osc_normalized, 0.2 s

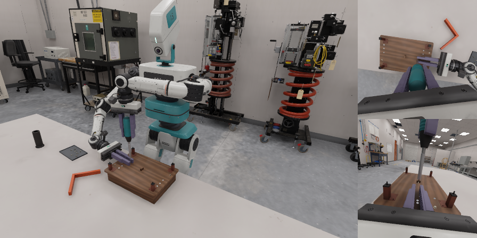R 455 33 78, 3 99 -12, 100 -3 0, 14. L 453 37 236, 2 3 -100, 26 -97 -2, 37. Base. Camera 1070 628 687, -81 -42 -40, -48 88 4

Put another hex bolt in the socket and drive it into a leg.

[0.000, 0.000, 0.000, 0.000, 0.000, 0.000, 0.78, 0.000, 0.022, 0.011, -0.030, 0.007, 0.001, 1.00, 0.000, 0.000, 0.000]
